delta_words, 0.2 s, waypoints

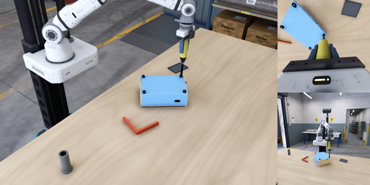R 237 711 1325, 0 100 -1, 62 1 78, 38. Base. Camera 978, 0 60 80, 100 0 0

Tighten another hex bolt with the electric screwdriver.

R near 2 tipaway 0 close 10 B500500500
